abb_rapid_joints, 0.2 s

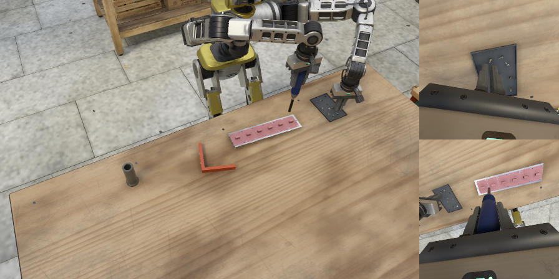R joints 127 -1 -107 68 -50 90 63, 433 54 1024, 0 0 -100, 0 -100 0, 32. L joints 112 58 -126 102 -82 71 21, 437 310 797, 0 0 -100, -31 -95 0, 6. Torso joints 290. Base. Camera 1167 -568 1876, -56 21 -80, 35 94 0
T_ROB_R: MoveAbsJ [127.0,-1.1,-106.6,67.9,-49.5,90.3,63.5], vmax, fine, tool0;
T_ROB_R: g_MoveTo 31.9;
T_ROB_L: MoveAbsJ [112.2,58.3,-126.4,102.4,-82.1,70.8,20.8], vmax, fine, tool0;
T_ROB_L: g_MoveTo 6.0;
Set_torso [290.3];
Set_base [0.0,0.0,0.0];

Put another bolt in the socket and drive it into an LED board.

T_ROB_R: MoveAbsJ [127.1,-1.1,-106.5,67.9,-49.5,90.4,63.4], vmax, fine, tool0;
T_ROB_R: g_MoveTo 0.0;
T_ROB_L: MoveAbsJ [111.6,58.4,-126.5,102.0,-82.2,70.4,20.4], vmax, fine, tool0;
T_ROB_L: g_MoveTo 8.0;
